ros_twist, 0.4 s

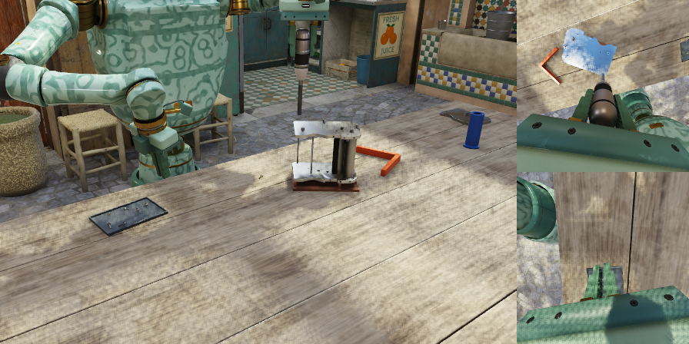R 436 -198 90, -14 20 -97, 97 24 -9, 5. L 472 172 329, 1 -1 -100, -50 -87 0, 35. Base. Camera 1385 -598 553, -74 52 -42, 57 82 0

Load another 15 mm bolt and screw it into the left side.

right_twist: {linear: {x: -0.020, y: -0.078, z: -0.048}, angular: {x: -0.05, y: -0.27, z: 1.27}}
right_gripper: {position: 0.008}
left_twist: {linear: {x: 0.000, y: 0.000, z: 0.000}, angular: {x: 0.00, y: 0.00, z: 0.00}}
left_gripper: {position: 0.000}
cmd_vel: {linear: {x: 0.000, y: 0.000}, angular: {z: 0.000}}
